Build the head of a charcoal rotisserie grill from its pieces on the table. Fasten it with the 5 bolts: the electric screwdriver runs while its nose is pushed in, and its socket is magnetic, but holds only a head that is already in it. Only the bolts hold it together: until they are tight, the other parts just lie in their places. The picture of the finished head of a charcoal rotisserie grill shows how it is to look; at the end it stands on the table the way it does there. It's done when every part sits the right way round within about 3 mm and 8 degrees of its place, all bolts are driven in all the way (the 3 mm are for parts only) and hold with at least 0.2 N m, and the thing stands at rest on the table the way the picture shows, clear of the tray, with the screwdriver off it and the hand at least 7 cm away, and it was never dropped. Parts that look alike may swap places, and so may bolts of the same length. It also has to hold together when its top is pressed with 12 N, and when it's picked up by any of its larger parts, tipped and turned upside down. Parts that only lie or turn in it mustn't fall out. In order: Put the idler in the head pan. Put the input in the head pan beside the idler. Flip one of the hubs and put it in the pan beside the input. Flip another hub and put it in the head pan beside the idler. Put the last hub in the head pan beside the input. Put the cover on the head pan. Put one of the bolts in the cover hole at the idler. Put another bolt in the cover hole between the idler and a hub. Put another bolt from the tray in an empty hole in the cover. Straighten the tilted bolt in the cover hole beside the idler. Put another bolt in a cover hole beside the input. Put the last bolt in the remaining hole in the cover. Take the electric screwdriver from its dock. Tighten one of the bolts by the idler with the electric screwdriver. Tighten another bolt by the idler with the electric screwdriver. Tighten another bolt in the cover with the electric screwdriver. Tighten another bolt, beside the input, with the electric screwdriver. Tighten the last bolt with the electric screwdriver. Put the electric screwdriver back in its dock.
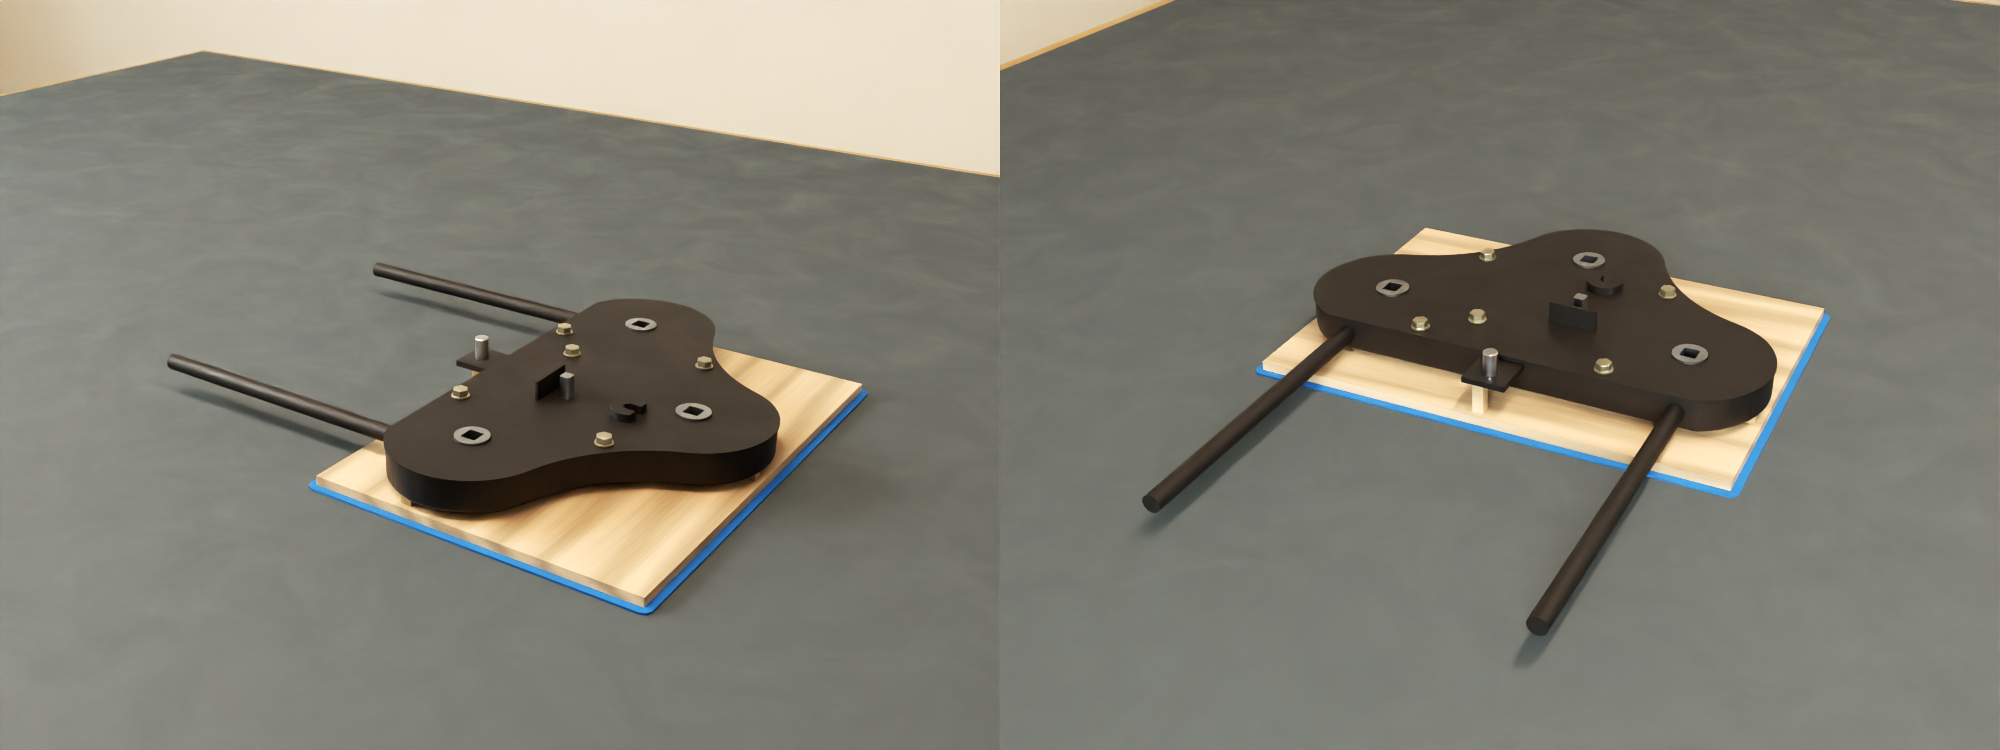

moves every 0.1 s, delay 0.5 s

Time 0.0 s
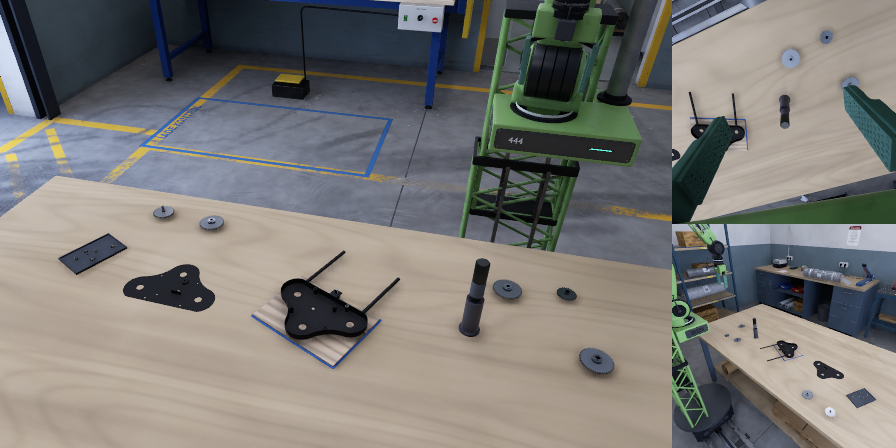C535 R606599511500600500593500462104e635446579

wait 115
R500501500
R500504500e500504500
R500509500e500510501
R500515500e500516501
R500520500e500521501
R500525500e501526501
R500529500e501530502
R500532500e501535503
R500534499e502540506
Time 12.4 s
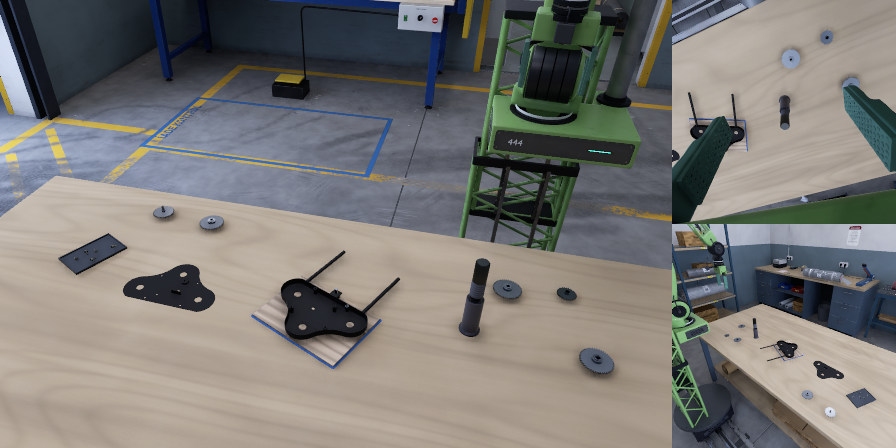C535 R606602511500600500593500462104e635450578

R500536500e504545510
R500537500e506550516
R500538501e509554523
R501537502e512556529
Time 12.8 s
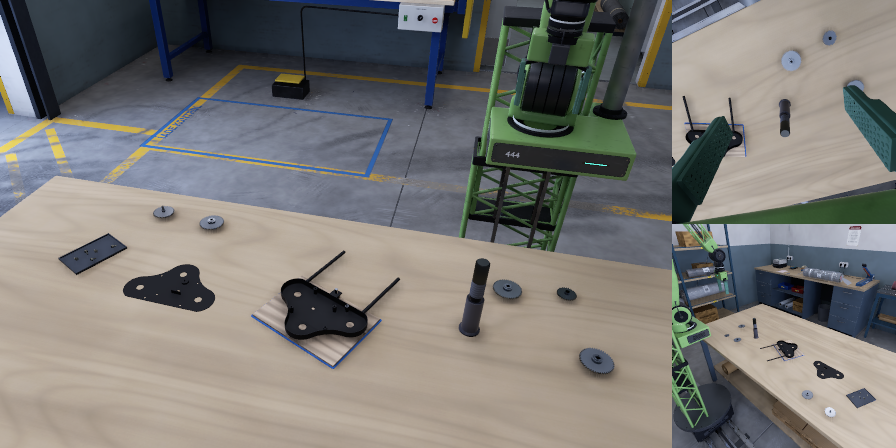C535 R606614511500600500593500462104e634460576

R501536502e514556534
R501532503e516555538
R501527504e517551541
R502522504e516545540
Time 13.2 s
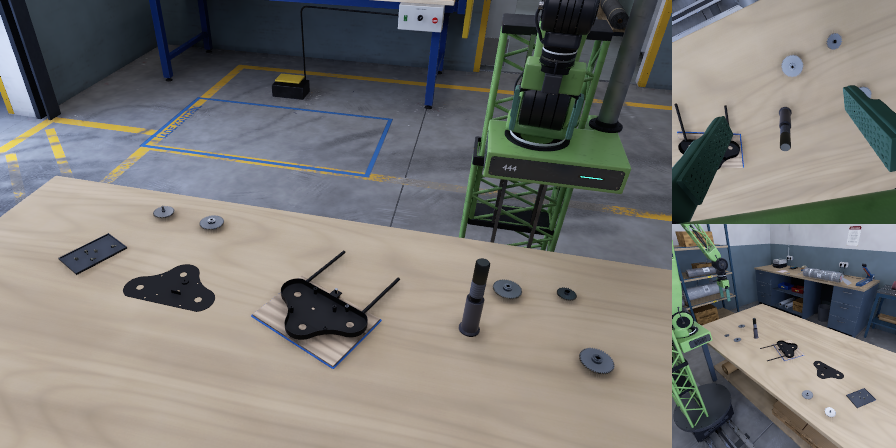C535 R606626510501600502593500462104e632468572

R502515503e515536536
Re512527529
Re508518520
hold
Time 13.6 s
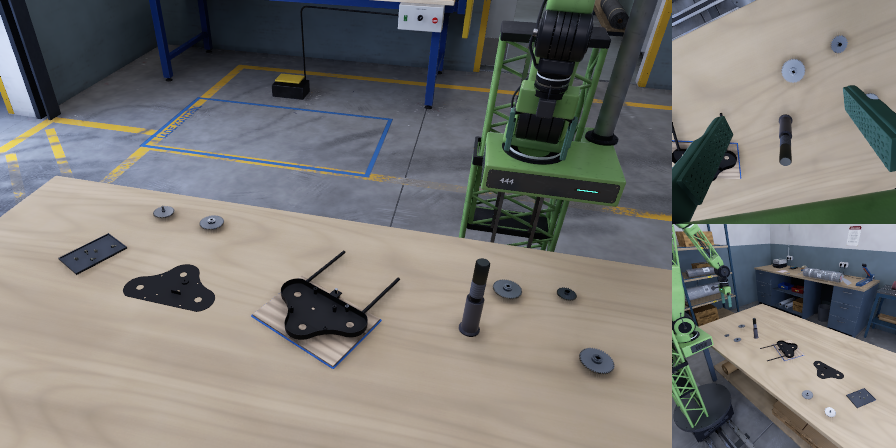C535 R606638510502600503593500462104e631481570

hold
hold
hold
hold
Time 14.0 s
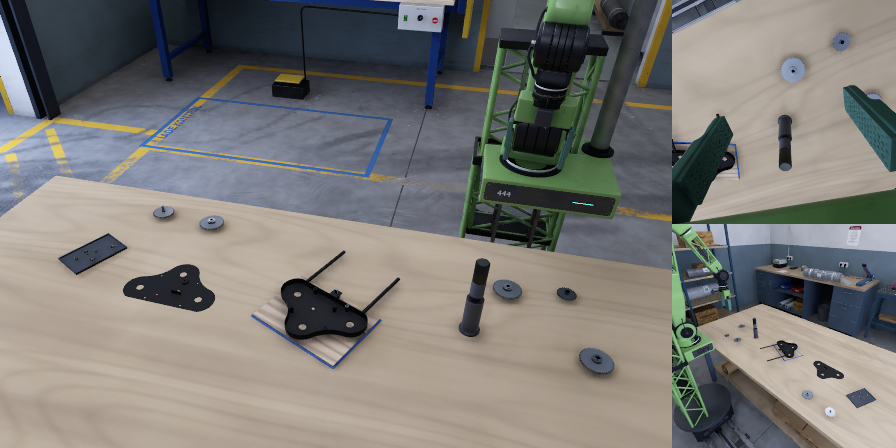C535 R606642511500600500593500462104e634488577

hold
hold
hold
hold
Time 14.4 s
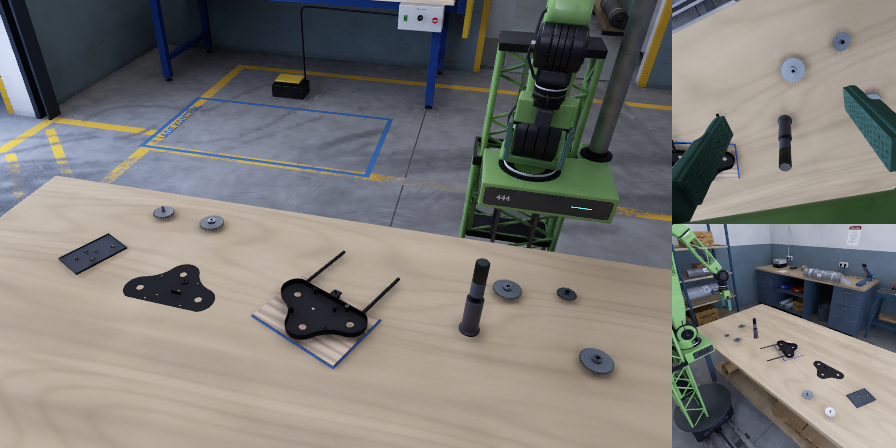C535 R606643511500600500593500462104e635490579

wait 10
B500501499
B500504497
B500509494
B500514491
B500519488
B500524485
B499529481
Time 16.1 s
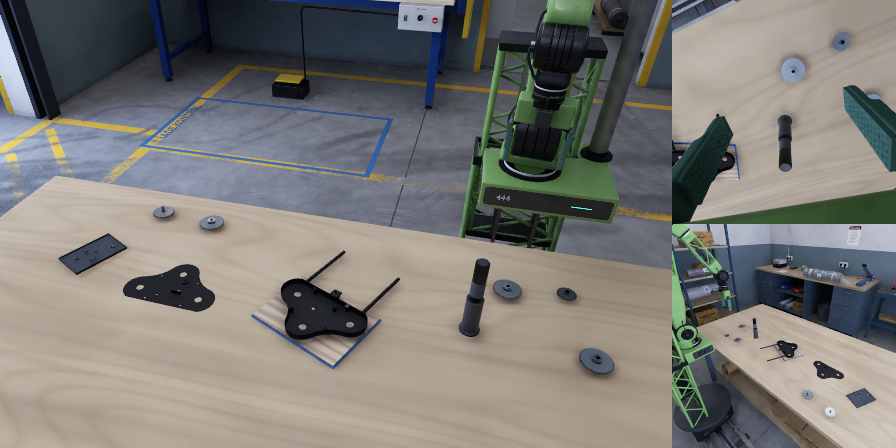C535 R606643511500600500592500462104e635490579

B499534478
R500500500 B499538475
B497542473
B495546471
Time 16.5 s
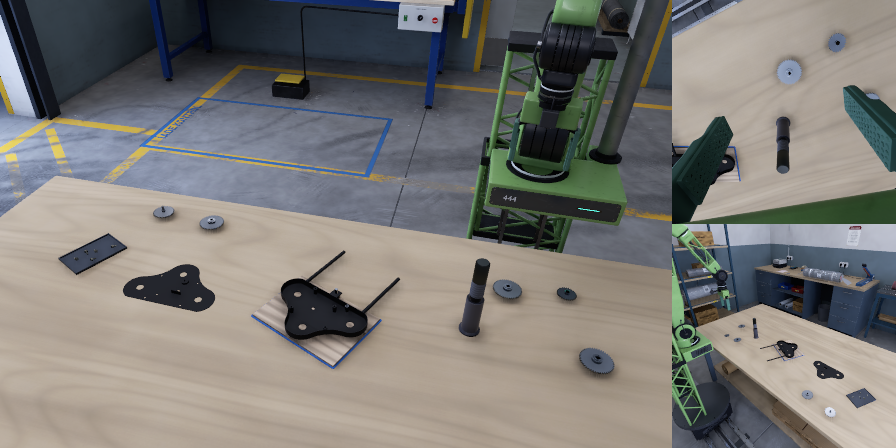C535 R610643510501600500591500459104e640490578

B494551468
B494554466
B491557464
B488560462
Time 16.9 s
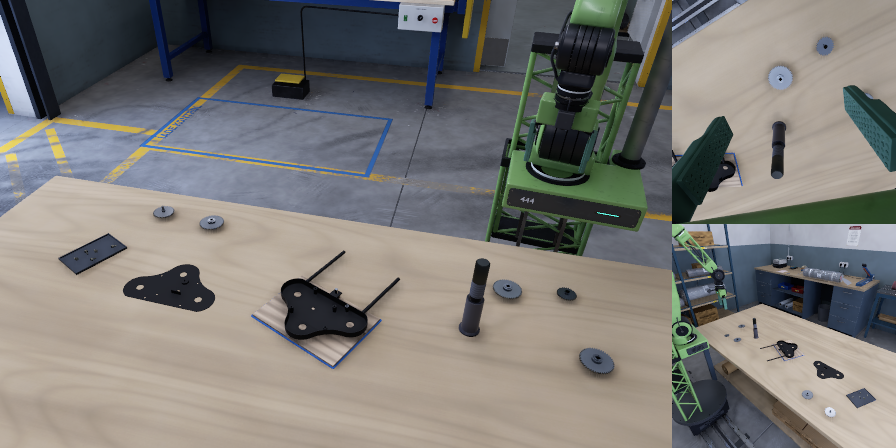C535 R619643509501600500588500453104e652490574

B487564460
B484566459
B481566458
B479567458
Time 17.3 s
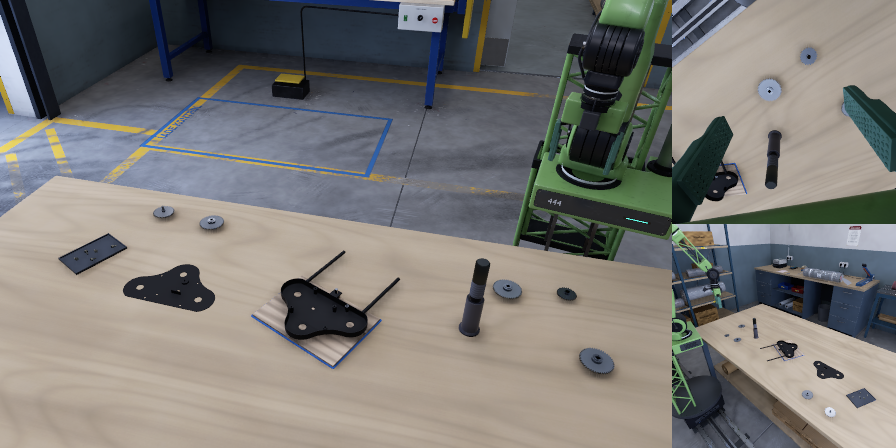C535 R634643508501600500582499443104e677490568

B476568457
B473568456
B471567456
B470566456
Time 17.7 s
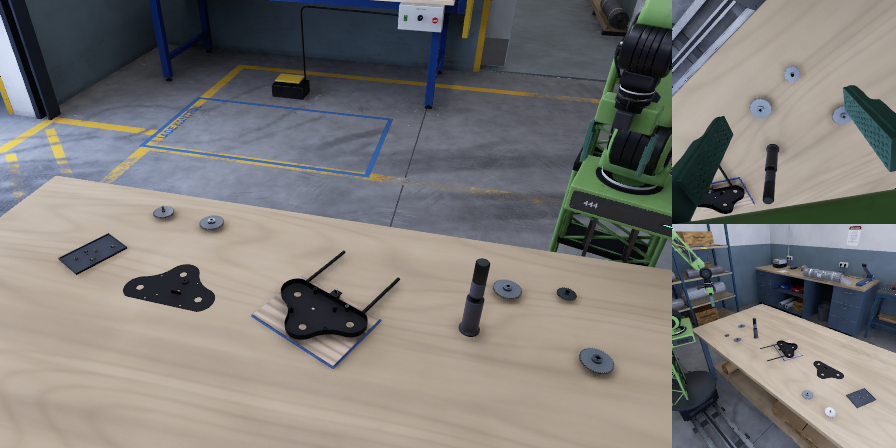C535 R651643508501600500575499434104e696490563

B468564457
B465562457
B464559458
B464556459
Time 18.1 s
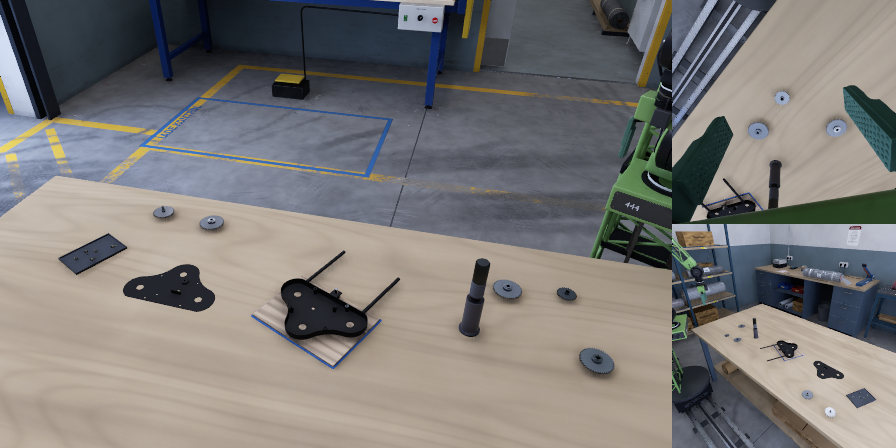C535 R672643509501600500566499425104e724490557

B464553461
B463549462
B464545464
B466542466
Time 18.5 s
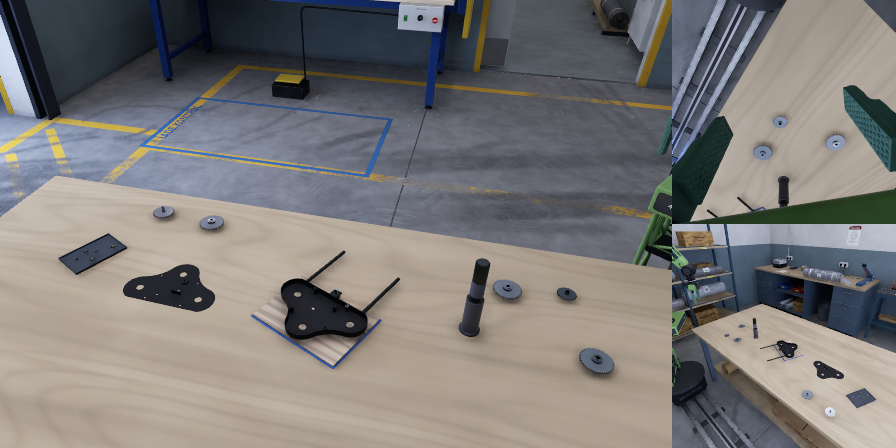C535 R698643511500600500554499416104e760490550

B467538468
B468534471
B470530473
B473526476
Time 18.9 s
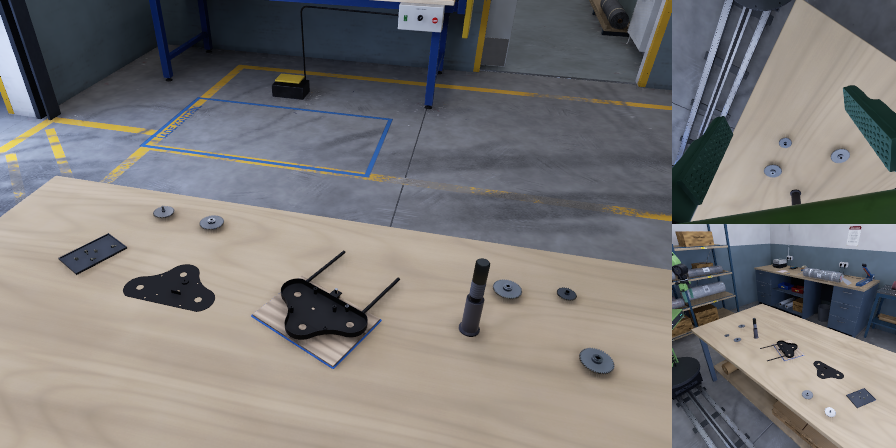C535 R718643514500600500544499410104e784490545

B476523478
B479519481
B482515485
B486512488
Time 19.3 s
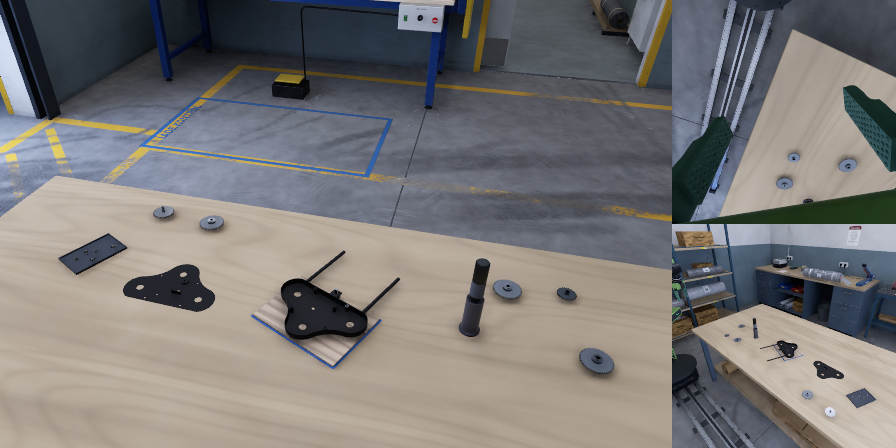C535 R733643516500600500536500407104e799490543

B490509491
B493506494
hold
hold
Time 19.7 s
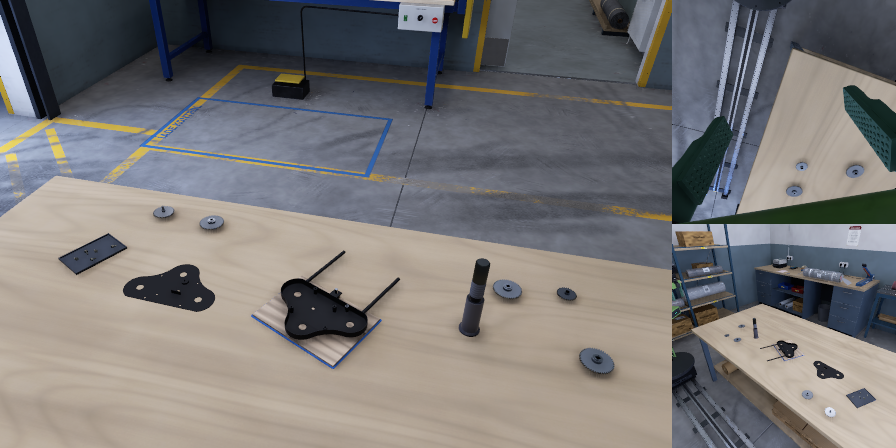C535 R744643518500600500530500405104e813490540

hold
hold
hold
hold
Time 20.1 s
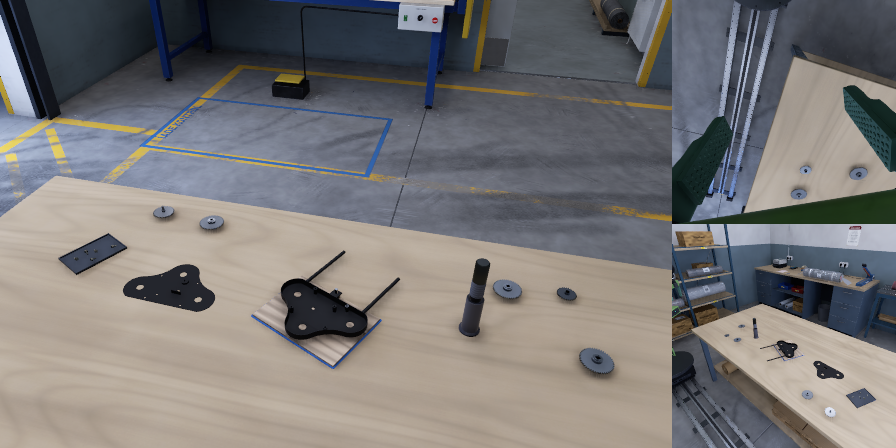C535 R749643519500600500528500404104e819490539

hold
hold
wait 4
R499501500500500500460
R496503499500498500460
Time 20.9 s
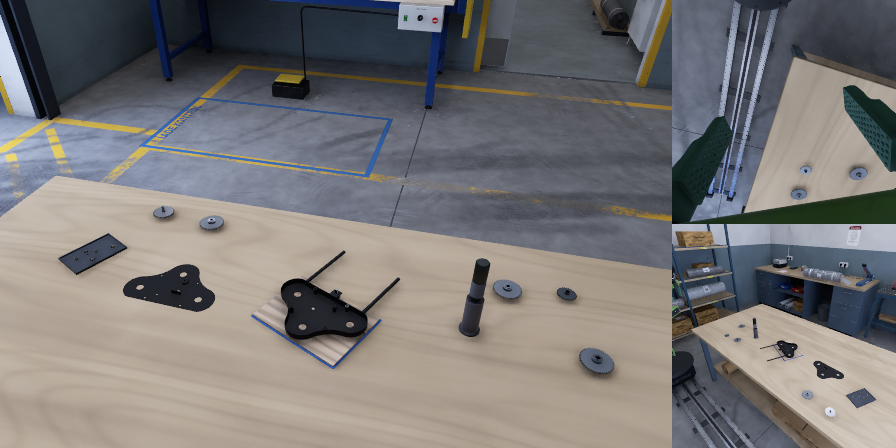C535 R748643519500600500528500404104e819490539

R490507498500495500460
R482513496500492500460
R474518494500488500468
R468523492500485500500
R464526491500483500500
R461528490500482501500
R460528490500481501500
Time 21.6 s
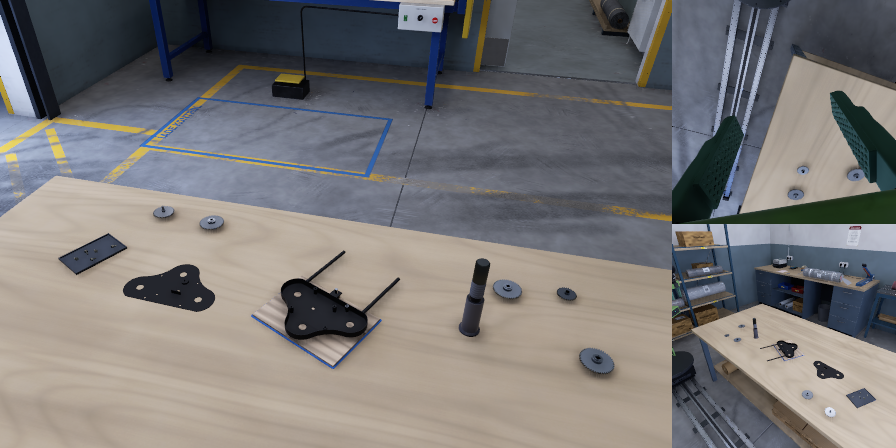C535 R745645519500600500533500406066e812491537

R460528490500481500500
R460529490500481500500
R460528490499481501500
R460528490499482501500
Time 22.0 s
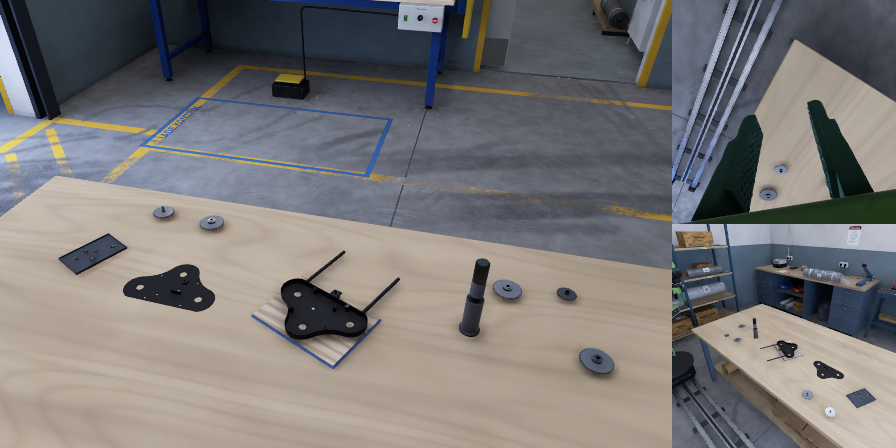C535 R733654515501600500551500414041e794494532

R460528491500482501500
R460528491500481501500
R461527491500481501500
R460527491500482501500
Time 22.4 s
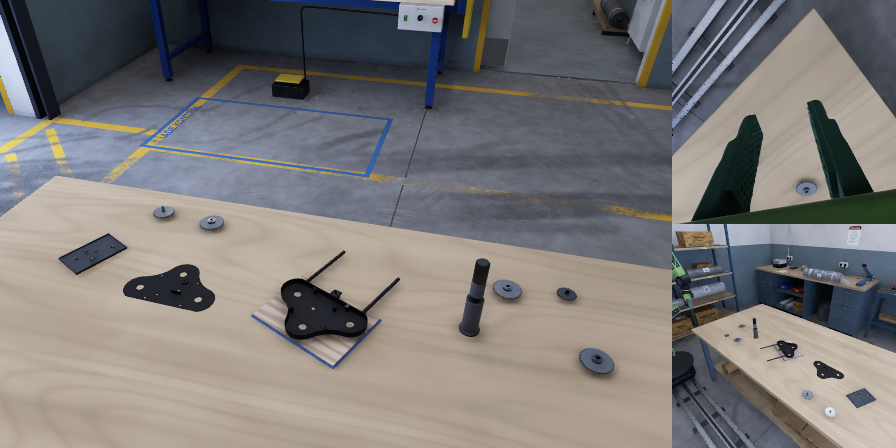C535 R715667511501600500574499433041e768502525

R460528491500482500500
R460528491500482500500
R460529490499481501500
R460528490499481501500
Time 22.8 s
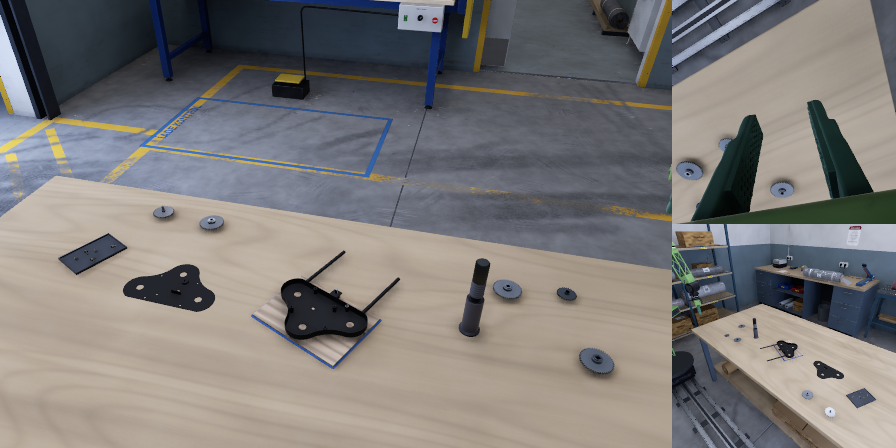C535 R697679507501600500590499456041e747512520

R460528490500482501500
R460528490500481501500
R461528490500481501500
R461528490500482501500
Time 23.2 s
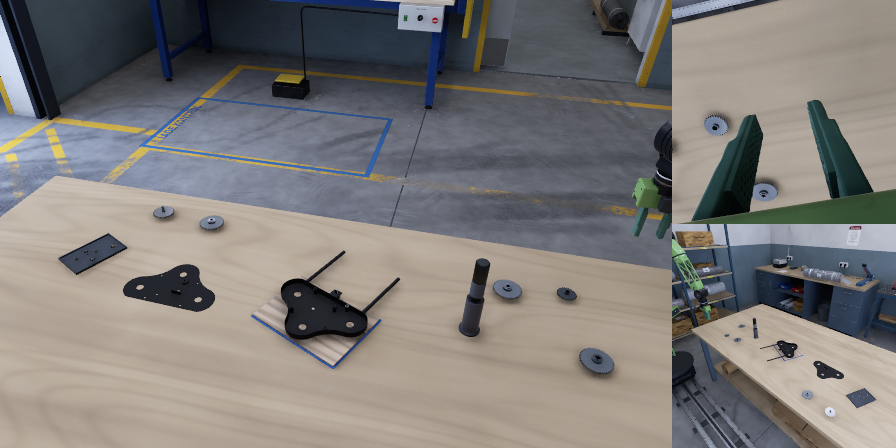C535 R680692503501600500599499483041e729525516

R464528490500483500500
R469527492500484500500
R476524495499486501500
R484520496499489501500
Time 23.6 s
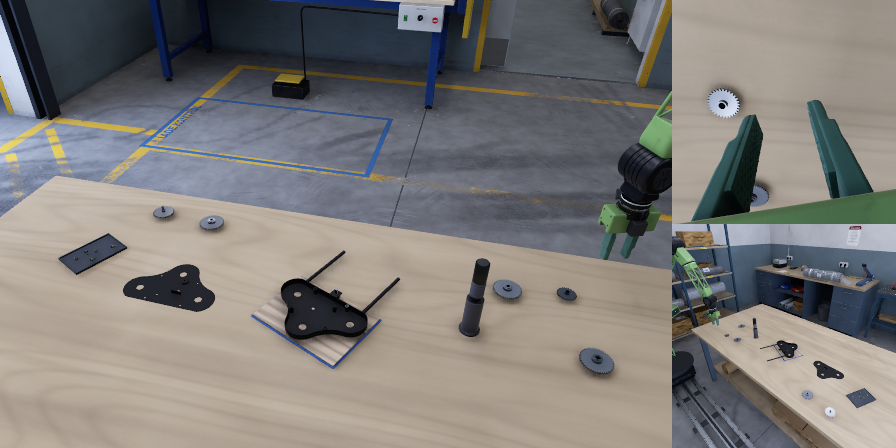C535 R660706498500600500599500516041e710542511

R491513498500493501500
R496508499500496501500
hold
R500501500500500500500
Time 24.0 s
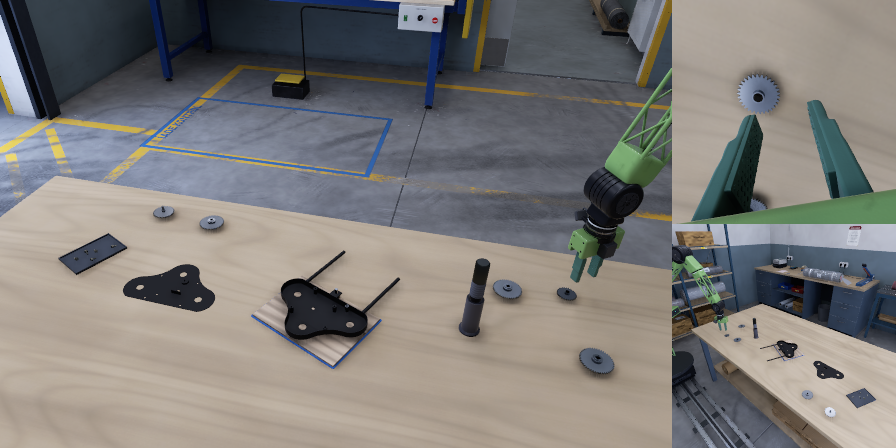C535 R646717495501600500592499538041e700552509

hold
hold
hold
hold
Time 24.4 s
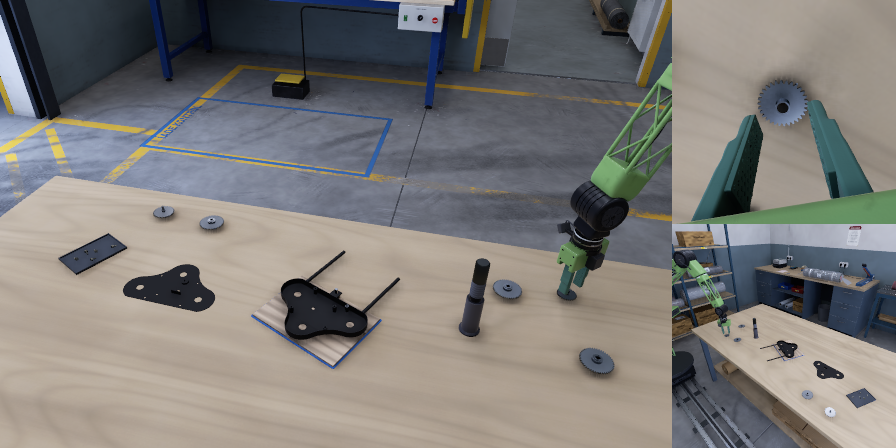C535 R642723494500600500587500550041e696559508

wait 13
R500500500500500500478
R500501500
R500503501
R499506501
R499509501
R499511501
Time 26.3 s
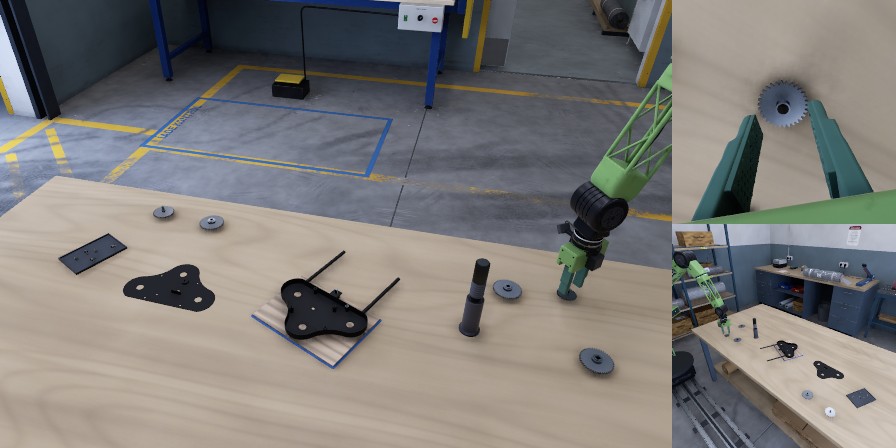C535 R642724494500600500587500550041e695559508

R500510501
R500507500
R500505500
hold
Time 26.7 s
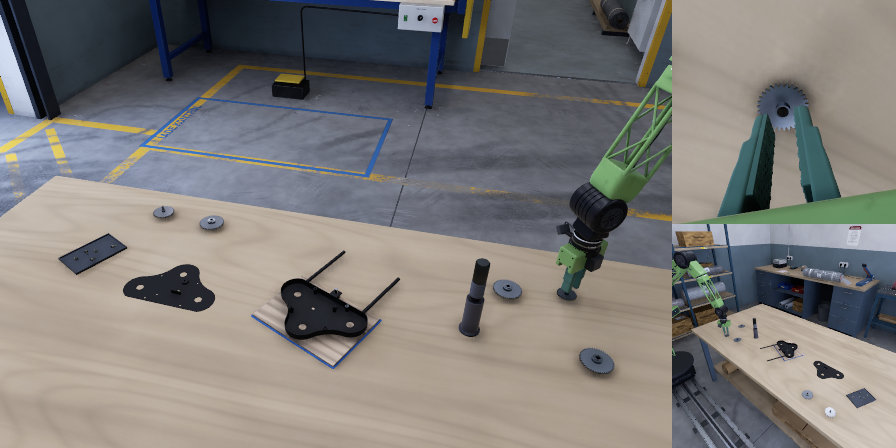C535 R642725494500600500587500550019e695560508

R500502500500500500481
hold
hold
hold
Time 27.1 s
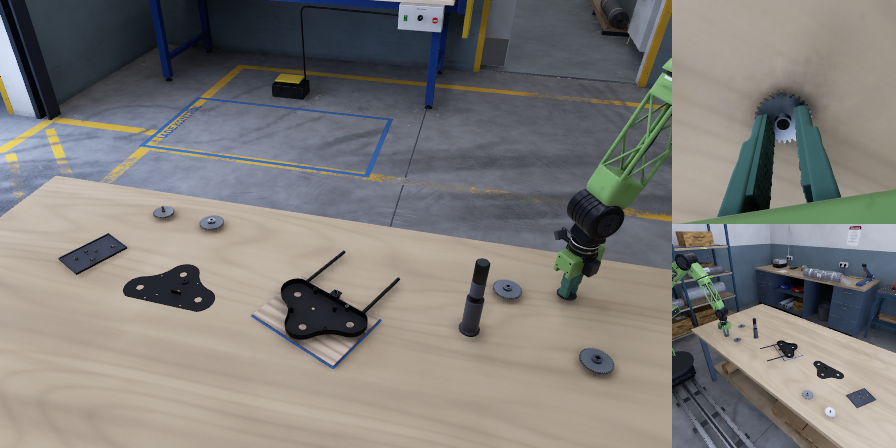C535 R641729494500600500587500550019e692563508

hold
hold
hold
hold
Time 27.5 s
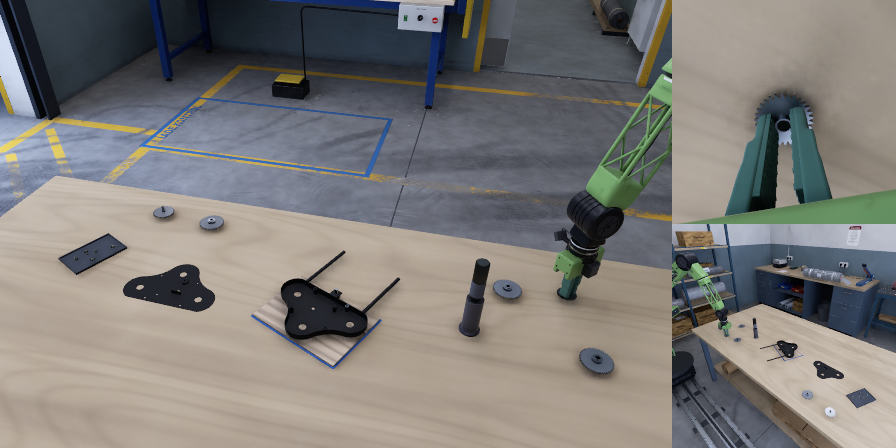C535 R641729494500600500587500550013e692563508

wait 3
R500500500
R500499500
R500496500
R500491500
R500486500
R500481500
R500477500
R500476500
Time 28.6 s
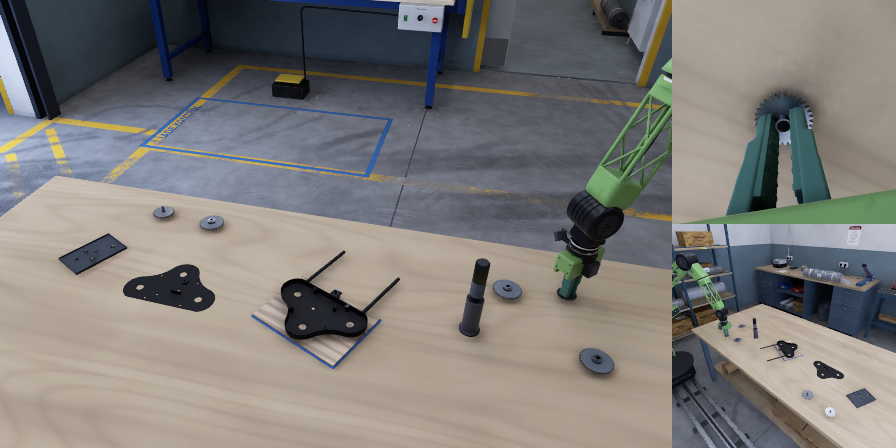C535 R641729494500600500587500550012e692563508

R500479500
R500486500
R500493500
hold
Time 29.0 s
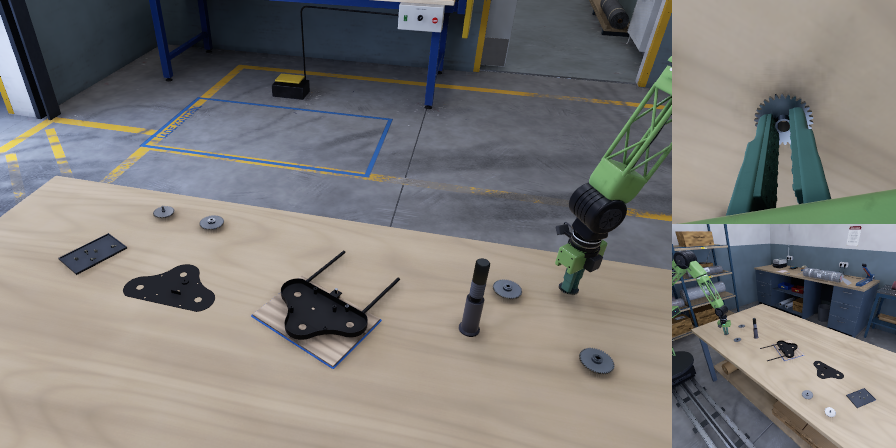C535 R641722494500600500587500550012e697557509

hold
hold
hold
hold
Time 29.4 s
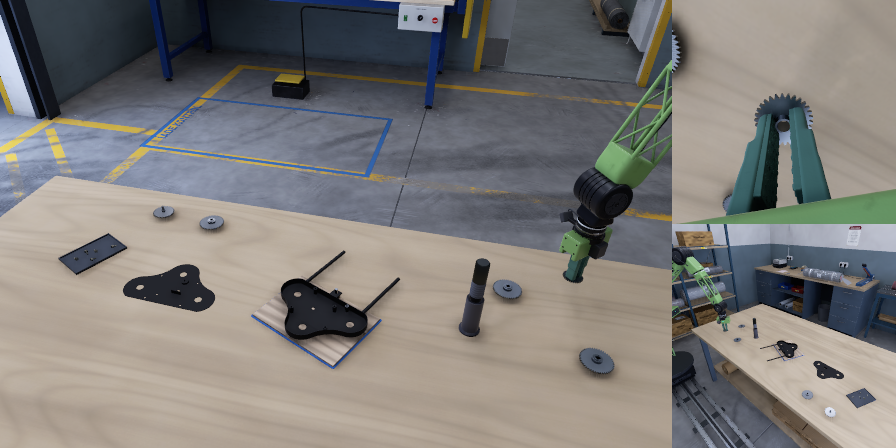C535 R641715494500600500587500550012e700553509

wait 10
B502498500
B507494500
B514489501
R499500500 B521484501
B527478501
B533473501
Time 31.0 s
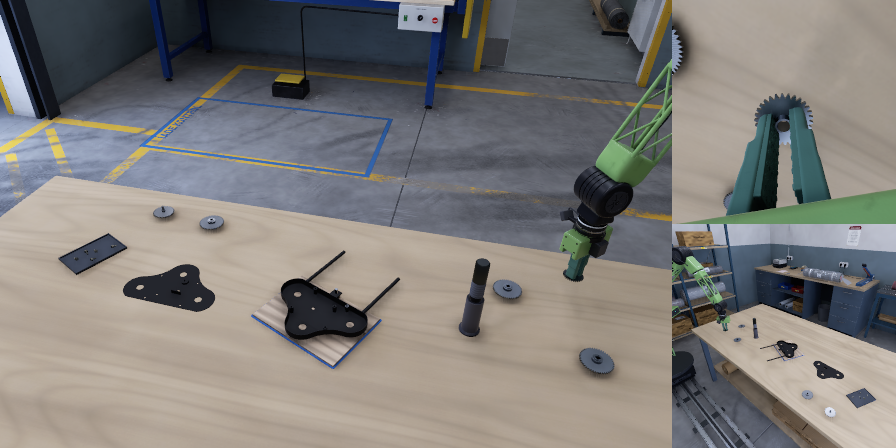C535 R641714494500600500587500550012e700552510

B539469501
B543465502
B546462502
R500500500 B549460502
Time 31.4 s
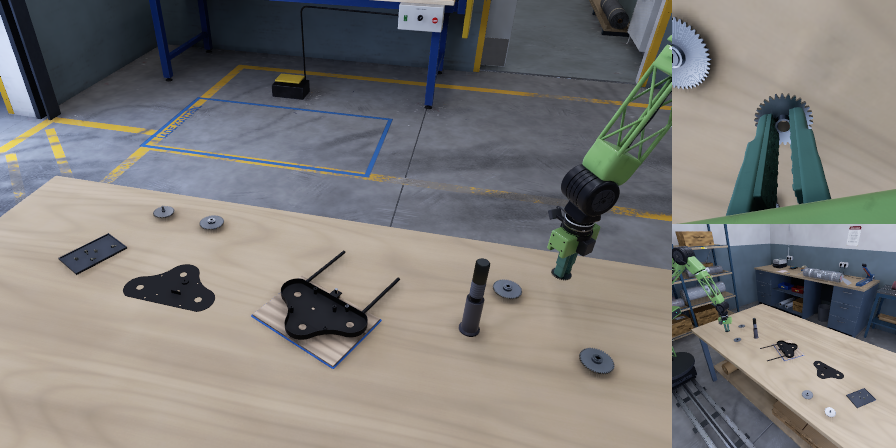C535 R631714497500600500587500550012e689552512

B551459502
B553457502
B553456502
B553457502
